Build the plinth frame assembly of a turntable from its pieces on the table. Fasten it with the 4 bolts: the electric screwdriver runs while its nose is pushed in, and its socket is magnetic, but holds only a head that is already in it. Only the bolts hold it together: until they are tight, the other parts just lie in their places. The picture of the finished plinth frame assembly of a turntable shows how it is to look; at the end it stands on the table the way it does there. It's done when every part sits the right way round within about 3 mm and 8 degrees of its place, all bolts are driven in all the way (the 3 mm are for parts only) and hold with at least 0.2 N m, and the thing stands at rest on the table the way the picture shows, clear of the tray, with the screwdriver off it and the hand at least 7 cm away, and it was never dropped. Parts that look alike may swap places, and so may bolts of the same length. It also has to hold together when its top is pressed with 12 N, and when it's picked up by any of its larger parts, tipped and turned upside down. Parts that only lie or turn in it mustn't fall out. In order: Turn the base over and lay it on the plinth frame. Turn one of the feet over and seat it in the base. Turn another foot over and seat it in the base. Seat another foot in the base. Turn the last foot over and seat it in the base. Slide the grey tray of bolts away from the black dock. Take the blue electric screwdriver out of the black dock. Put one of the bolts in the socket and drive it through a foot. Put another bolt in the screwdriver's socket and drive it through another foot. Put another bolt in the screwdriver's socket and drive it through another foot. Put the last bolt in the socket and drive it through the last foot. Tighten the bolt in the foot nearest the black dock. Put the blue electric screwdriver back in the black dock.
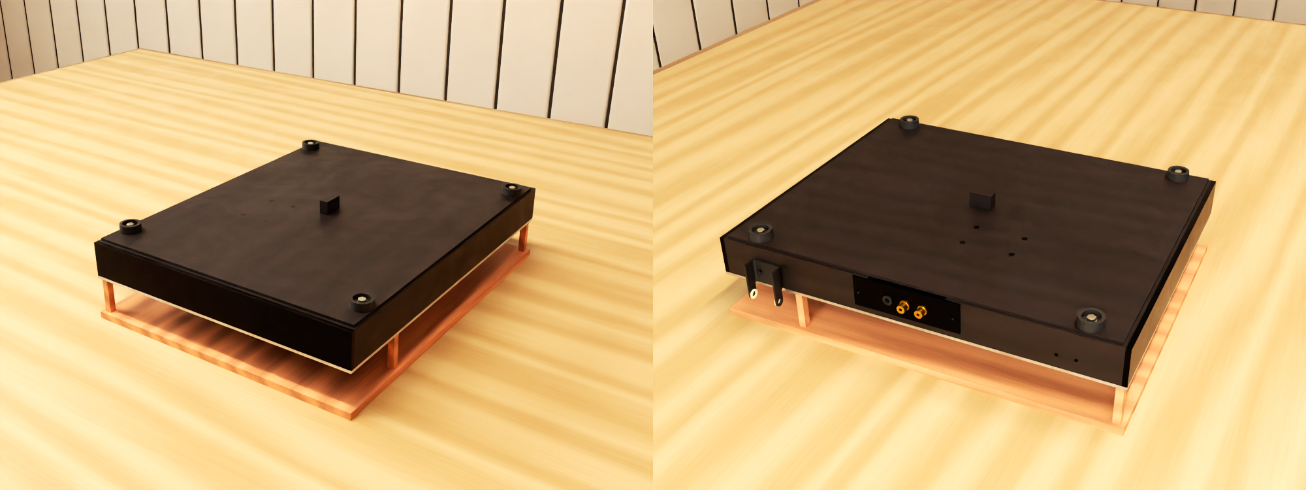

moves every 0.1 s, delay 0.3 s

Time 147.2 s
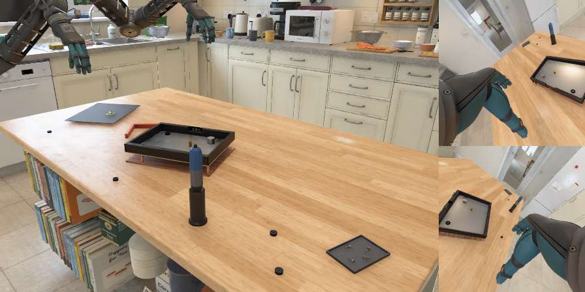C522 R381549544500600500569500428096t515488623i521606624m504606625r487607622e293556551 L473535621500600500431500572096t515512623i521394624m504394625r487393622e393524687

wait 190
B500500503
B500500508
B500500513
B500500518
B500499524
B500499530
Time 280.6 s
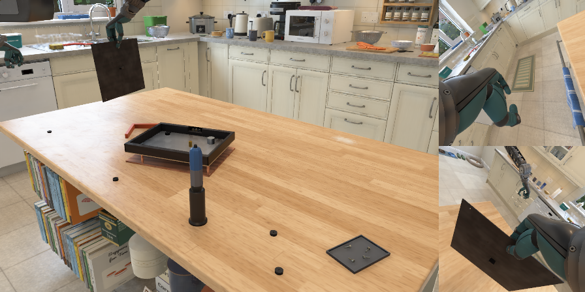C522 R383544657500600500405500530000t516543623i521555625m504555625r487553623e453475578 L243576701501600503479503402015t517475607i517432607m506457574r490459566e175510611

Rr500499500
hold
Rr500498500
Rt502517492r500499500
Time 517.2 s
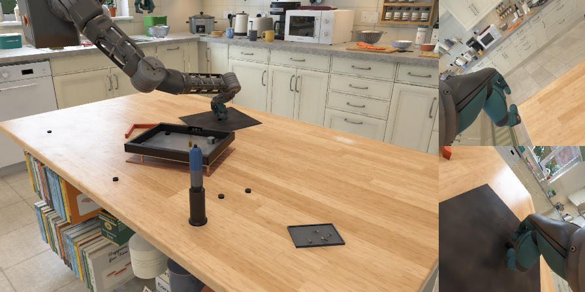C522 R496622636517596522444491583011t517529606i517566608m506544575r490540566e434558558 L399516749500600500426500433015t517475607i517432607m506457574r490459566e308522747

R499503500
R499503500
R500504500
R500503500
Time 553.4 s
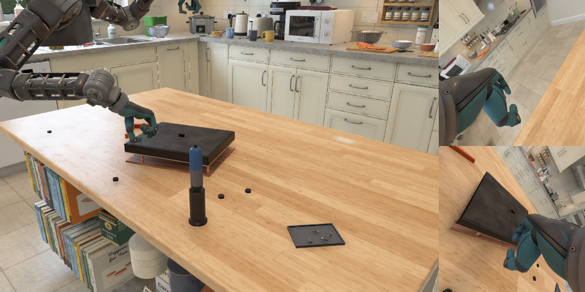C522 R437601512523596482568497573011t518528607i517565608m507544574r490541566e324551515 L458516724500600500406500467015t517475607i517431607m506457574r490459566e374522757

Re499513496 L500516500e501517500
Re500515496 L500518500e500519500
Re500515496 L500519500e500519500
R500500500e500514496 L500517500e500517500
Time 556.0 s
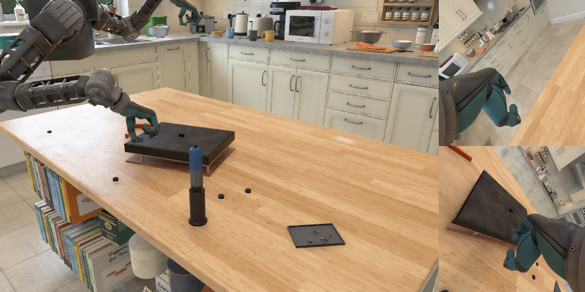C522 R439601511523596482569497572012t518528607i517566608m507544574r490541566e325562512 L458530724500600500406500467015t517475607i517431607m506457574r490459566e374535757

R548500479505517502500
R548501477505517502500i500501500
R547500477504517502500
R548500477504517501500t500499500i500501500
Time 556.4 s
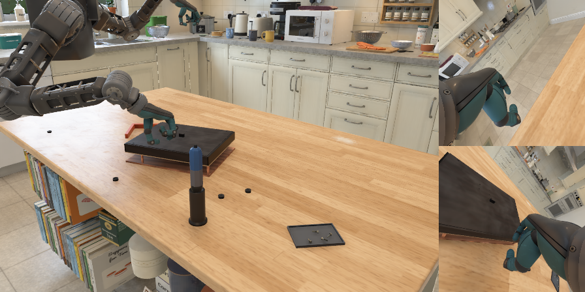C522 R455600504518597485582494557013t518527607i517567608m507544574r490541566e338565507 L458530724500600500406500467015t517475607i517431607m506457574r490459566e374535757

R549501478505516501500
R549502479505516501500
R548506479505516501500
R547512478504516501500
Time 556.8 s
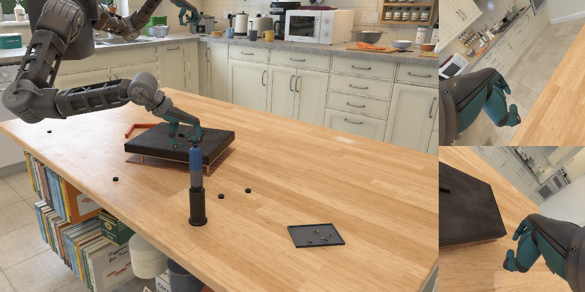C522 R475600495512599488593493536015t518526607i517568608m507544574r490541566e357565501 L458530724500600500406500467015t517475607i517431607m506457574r490459566e374535757

R546517477504516501500
R546520477504515501500
R543523479504514501500
R538526482504513501500
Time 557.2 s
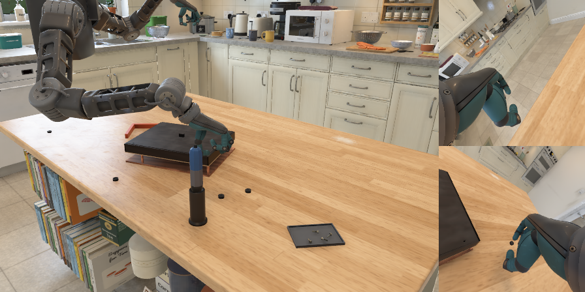C522 R494604486507600493599494514015t518526607i517568608m507544574r490541566e377564500 L458530724500600500406500467015t517475607i517431607m506457574r490459566e374535757

R531527487503510501500
R523525491501507500500
R514520496500504500500
R506514499
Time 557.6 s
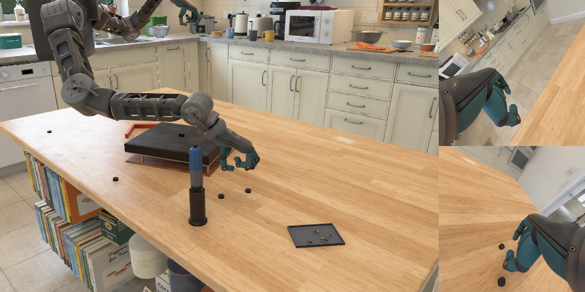C522 R510613477504600499600496494015t518526607i517568608m507544574r490541566e397562506 L458530724500600500406500467015t517475607i517431607m506457574r490459566e374535757

R501508501
hold
hold
hold
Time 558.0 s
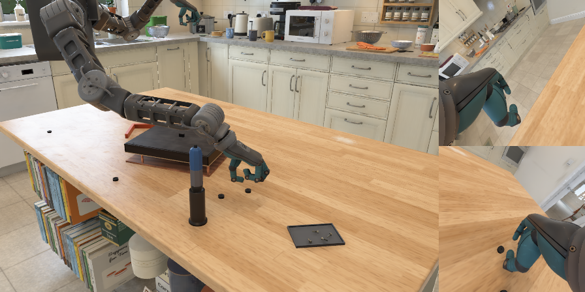C522 R515620476504600500599496489015t518526607i517568608m507544574r490541566e408560511 L458530724500600500406500467015t517475607i517431607m506457574r490459566e374535757

hold
hold
R500501500
hold
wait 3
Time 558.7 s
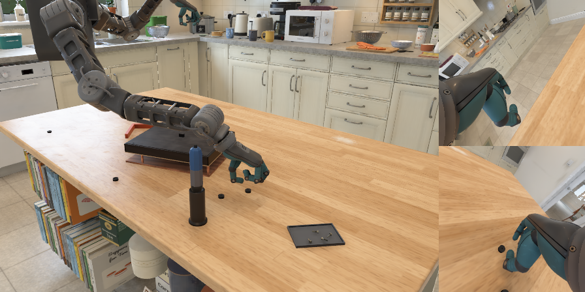C522 R515620476504600499599496489015t518526607i517568608m507544574r490541566e407561511 L458530724500600500406500467015t517475607i517431607m506457574r490459566e374535757

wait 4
R500500501
R500501502
R500503503
R499505503
R499505502
R499505502
R500505503
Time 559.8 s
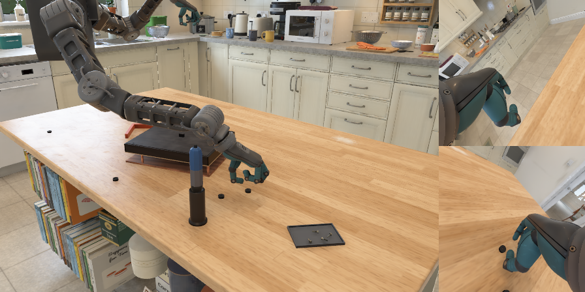C522 R515621476504600499599496489015t518526607i517568608m507544574r490541566e407561511 L458530724500600500406500467015t517475607i517431607m506457574r490459566e374535757

R500505503
R500505503
R500505502
R500505502
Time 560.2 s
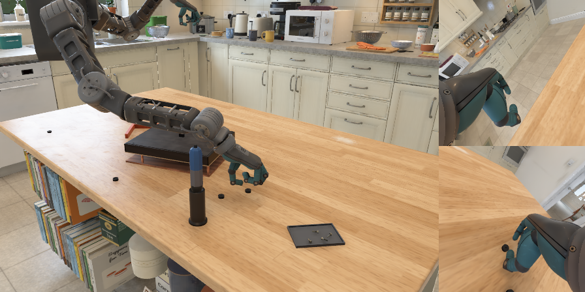C522 R515623477504600499599496489015t518526607i517568608m507544574r490541566e407562512 L458530724500600500406500467015t517475607i517431607m506457574r490459566e374535757

R500504502
R499504501
R499504500
R499504499
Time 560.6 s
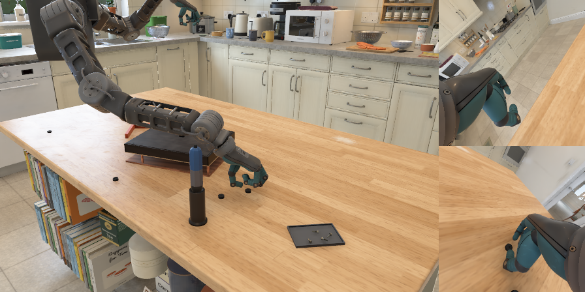C522 R515625478504600499599496489015t518526607i517568608m507544574r490541566e407562513 L458530724500600500406500467015t517475607i517431607m506457574r490459566e374535757

R500503500
R500502500
R501502500
R501503500
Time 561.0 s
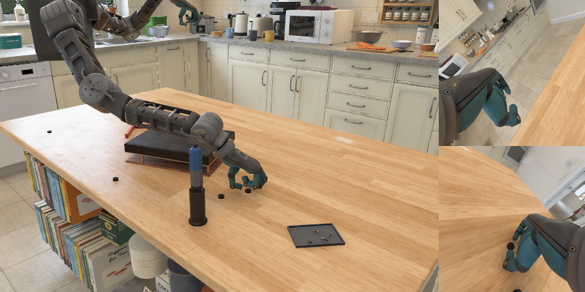C522 R515626479504600499599496489015t518526607i517568608m507544574r490541566e407563513 L458530724500600500406500467015t517475607i517431607m506457574r490459566e374535757

R500503500
R499503500
R499503500
R500504500
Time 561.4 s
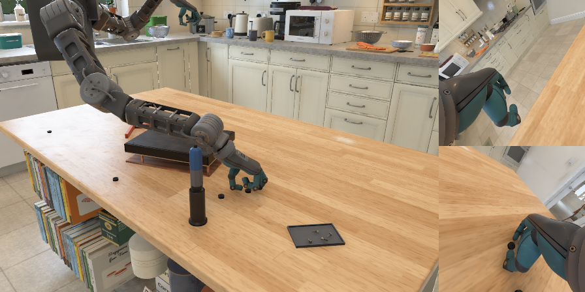C522 R515627478504600499599496489015t518526607i517568608m507544574r490541566e408562513 L458530724500600500406500467015t517475607i517431607m506457574r490459566e374535757

R501504500
R500500500t499500500
hold
hold
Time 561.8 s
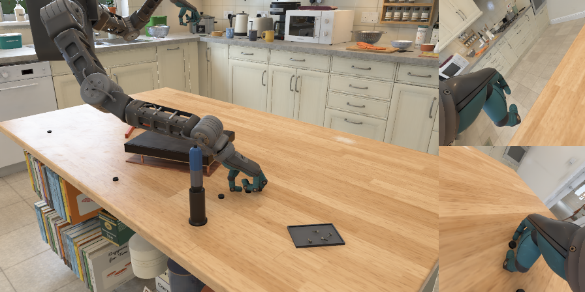C522 R515629478504600499599496489015t518526606i517568608m507544574r490541566e408563514 L458530724500600500406500467015t517475607i517431607m506457574r490459566e374535757

hold
hold
hold
hold
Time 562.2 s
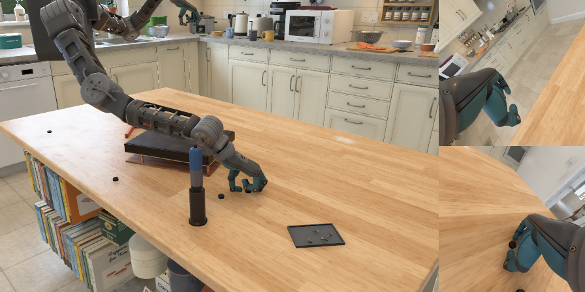C522 R515629478504600499599496489015t517526606i517568608m507544574r490541566e408563514 L458530724500600500406500467015t517475607i517431607m506457574r490459566e374535757

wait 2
Rt501503500i500497500
R502499500t500502499i500498499
R503498499t500503499i500497499m500500497r500500497
Rt500503499i500497499
Rm500500497r500500497
Rt500503500i500498500m500500497r500500497
Ri500498500m500500497
Rt500502500i500498500m500500497r500500497
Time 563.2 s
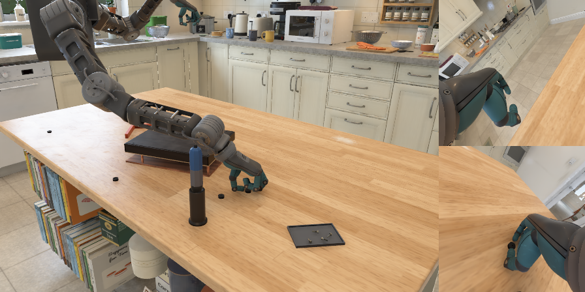C522 R515628478504600499599496489011t517529605i518565607m507544572r490541564e409562514 L458530724500600500406500467015t517475607i517431607m506457574r490459566e374535757

Rt501502500i501498500m500500497r500501497
Rt501502500i500498500m500500497
Rt500502500i500498500
Rt500503499i500497499m500501498r500501499
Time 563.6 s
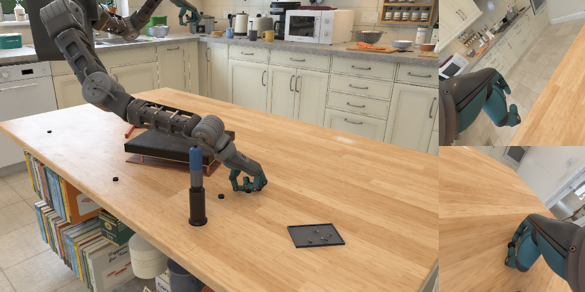C522 R515628478504600499599496489006t517532605i518562607m507544568r490541560e409562514 L458530724500600500406500467015t517475607i517431607m506457574r490459566e374535757

hold
hold
hold
hold
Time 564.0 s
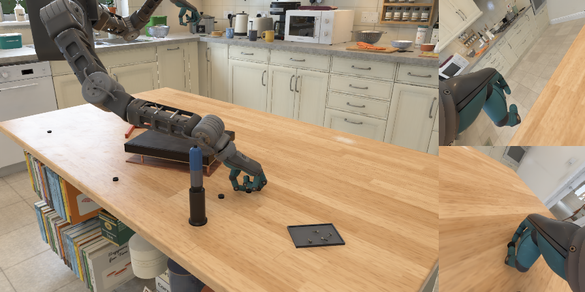C522 R515628478504600499599496489005t518533606i518561607m507544565r490542558e409562514 L458530724500600500406500467015t517475607i517431607m506457574r490459566e374535757

hold
hold
hold
hold
Rt500503499
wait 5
R500500500
R500498500
R500494500i501496499
R500490500
R500486500
R500485500t500504499
R500487499
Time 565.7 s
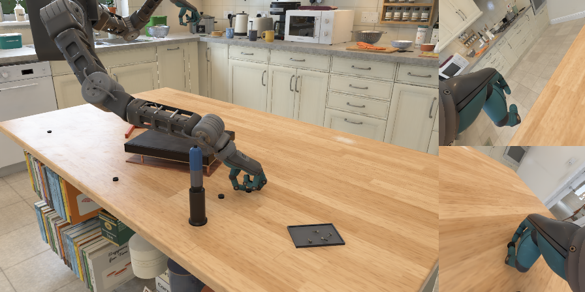C522 R515627478504600499599496489005t517533606i518561607m507545564r490542557e409562514 L458530724500600500406500467015t517475607i517431607m506457574r490459566e374535757

R500492499
R500496500
hold
hold
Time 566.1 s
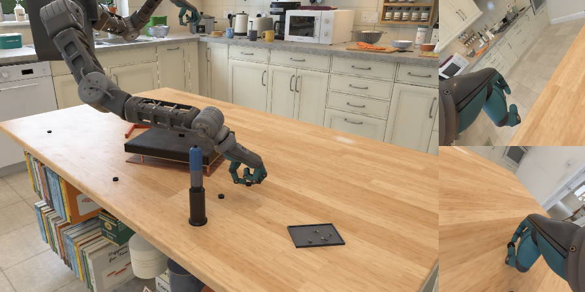C522 R515622478504600499599496489004t517533606i518561608m507545564r490542557e407562512 L458530724500600500406500467015t517475607i517431607m506457574r490459566e374535757

hold
Rt501504498
hold
hold
hold
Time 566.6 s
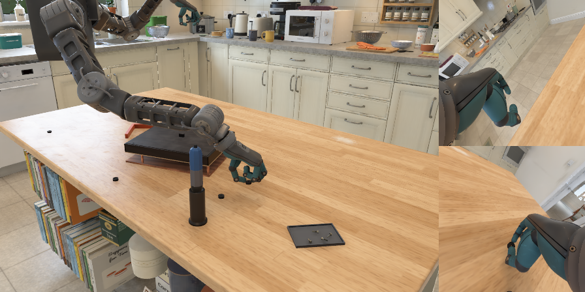C522 R515621478504600499599496489004t517534606i518561608m507545564r490542557e407562511 L458530724500600500406500467015t517475607i517431607m506457574r490459566e374535757

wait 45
R500500501
R499497505502499499500 L501502497498499500500e499498501
R497494512504498499500 L501504494495499501500
R494489522506497498500 L502506489491498501500
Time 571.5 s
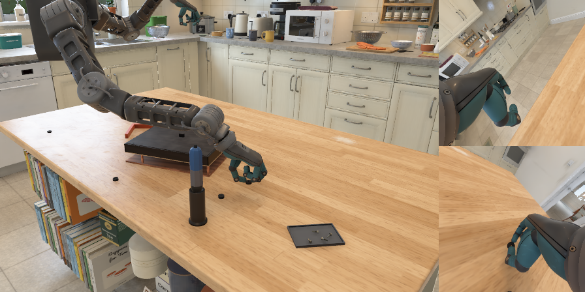C522 R515621478504600499599496489004t518534606i518561608m507545564r490542557e407562511 L458530724500600500406500467015t517475607i517431607m506457574r490459566e374535757

R492486531508495497500 L504508484488496502500
R490482538511494496500 L505510479485495502500
R489478542512493496500 L506512476484495503500t500501500i500499500
R488476545513493496500 L506513476483495503500
